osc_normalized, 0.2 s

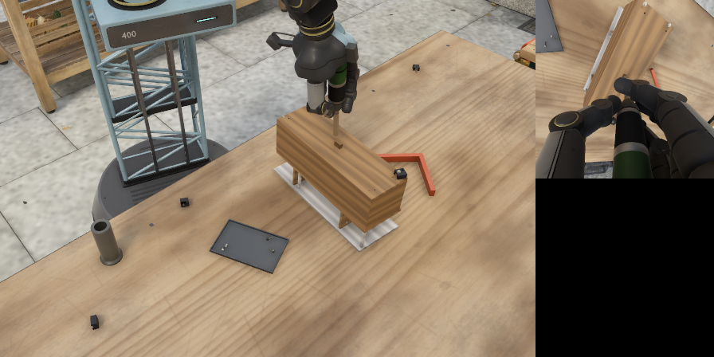R 693 238 1057, -7 28 -96, -61 75 26, 19, tips 0 -17 176, 30 -6 174, 0 25 178, -30 0 177. Base. Camera 1377 -184 1638, -65 28 -71, 39 92 0

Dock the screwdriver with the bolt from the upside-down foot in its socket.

[0.202, 0.159, 0.018, -0.105, -0.088, 0.004, 0.95, 0.000, 0.000, 0.000, 0.000, 0.000, 0.000, 0.000, 0.000, 0.000, 0.000, 0.000, 0.000, 0.000, 0.000, 0.000]
